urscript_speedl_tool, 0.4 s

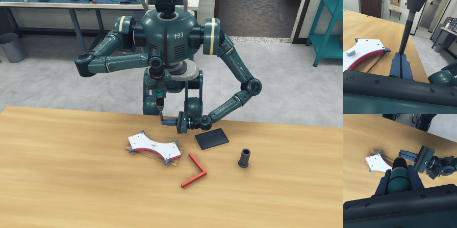R -87 872 966, 0 100 1, 93 -1 37, 36. L -76 1050 965, -98 10 15, 15 0 99, 2. Base. Camera 1123, -3 72 70, 100 4 0

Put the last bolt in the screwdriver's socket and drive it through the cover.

speedl(in_tool([0.000, 0.000, 0.000, 0.00, 0.00, 0.00]), a=5) # right
rq_move(195) # right
speedl(in_tool([-0.002, 0.000, 0.001, 0.00, 0.00, 0.01]), a=5) # left
rq_move(234) # left
set_base([0.000, 0.000, 0.000])
